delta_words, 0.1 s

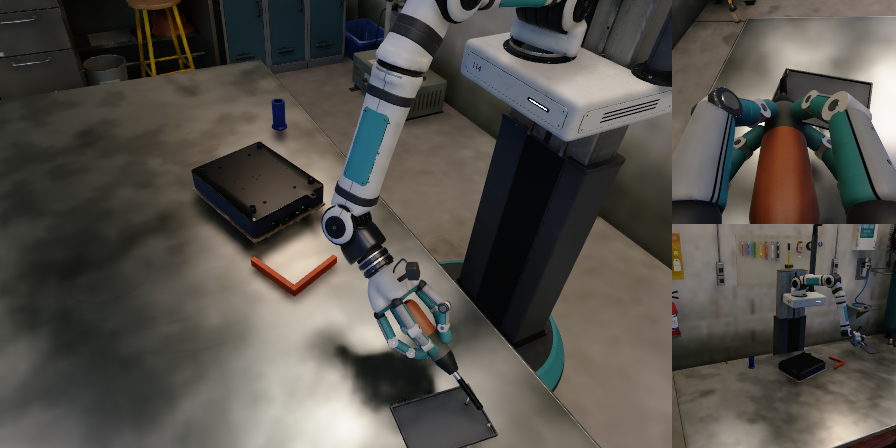R 178 688 500, 58 50 -64, -63 77 3, 30, tips 0 -23 145, 22 -6 146, 13 19 146, -13 18 146, -22 -7 146. Base. Camera 773, 2 65 76, 100 -2 0

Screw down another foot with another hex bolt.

R right 5 down 11 away 11 tipnear 7 cw 2 tipleft 2 close 15t501523486i475509485m480476480r520473477l529510481 B500500500
